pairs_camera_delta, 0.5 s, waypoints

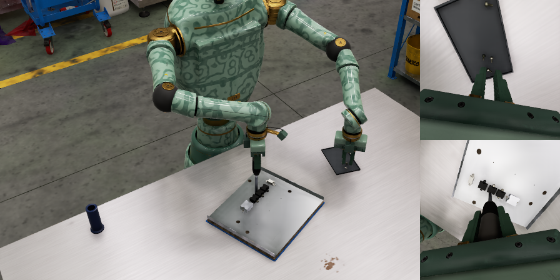R 161 75 1785, 6 76 65, -1 65 -76, 29. L 516 78 1954, 6 77 64, 95 15 -26, 15. Base. Camera 1380, -5 -77 -64

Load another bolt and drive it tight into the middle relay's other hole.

R: position x=+0 y=+5 z=+4 grip=-29 | L: position x=+0 y=+0 z=+0 | base forward=+0 left=+0 turn_left=+0.0
